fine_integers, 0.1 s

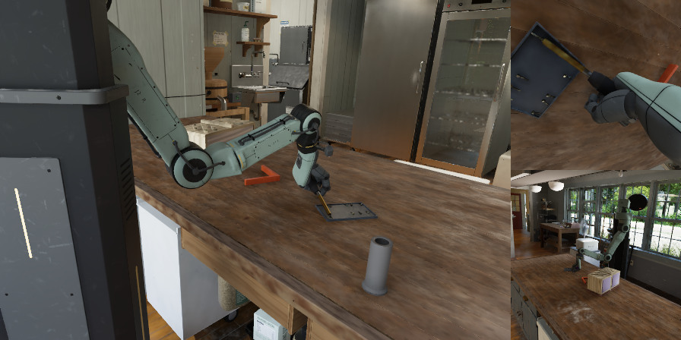R 384 -576 31, 37 -75 -55, 12 63 -77, 0, tips 44 76 123, 27 49 78, 7 48 78, -13 45 71. Base. Camera -622 -312 425, 95 -3 -32, -3 -100 2
38409,-57588,3138,-801,24682,-12024,0,4427,7597,12330,2696,4900,7812,696,4831,7791,-1331,4517,7072,0,0,0

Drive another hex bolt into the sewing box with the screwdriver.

38260,-57866,3618,-610,24299,-12925,0,4310,7820,12199,2772,5594,7005,701,5605,7152,-1444,5229,6492,-1,3,0
